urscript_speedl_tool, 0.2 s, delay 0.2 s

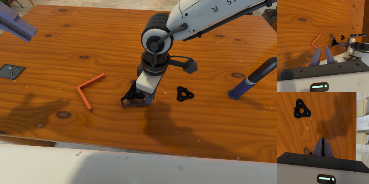R 44 405 234, 1 100 0, -45 1 -90, 10. L -292 191 311, 53 85 8, 85 -53 -2, 22. Base. Head 4 57. Camera 452, 0 84 55, 100 0 0

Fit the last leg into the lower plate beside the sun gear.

speedl(in_tool([-0.001, -0.003, 0.004, -0.02, 0.01, -0.06]), a=5) # right
rq_move(255) # right
speedl(in_tool([0.000, 0.000, 0.000, 0.00, 0.00, 0.00]), a=5) # left
rq_move(212) # left
set_base([0.000, 0.000, 0.00])
set_head([0.00, 0.00])
